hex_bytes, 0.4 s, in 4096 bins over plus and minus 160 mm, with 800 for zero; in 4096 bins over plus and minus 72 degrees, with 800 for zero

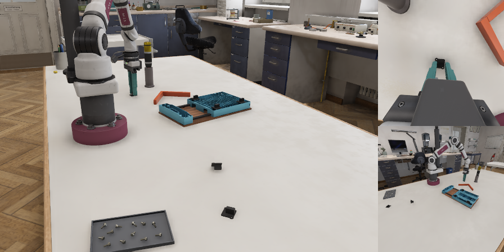R -244 408 1401, 0 100 0, 56 0 -83, 21. Camera 1186, 0 38 93, 100 0 0

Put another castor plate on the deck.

80180D7C87FF8007F1D2A
